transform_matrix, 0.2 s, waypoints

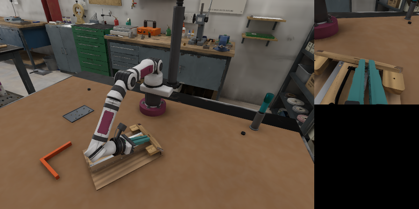R 314 105 63, -85 37 -37, 40 92 0, 6. Camera 785 337 599, -78 -30 -55, -39 92 4
matrix: -0.342 0.397 -0.852 0.314 0.148 0.918 0.368 0.105 0.928 0.000 -0.372 0.063; gripper: 0.006

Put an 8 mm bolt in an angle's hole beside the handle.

matrix: -0.343 0.396 -0.852 0.314 0.149 0.918 0.367 0.105 0.928 -0.001 -0.374 0.063; gripper: 0.010
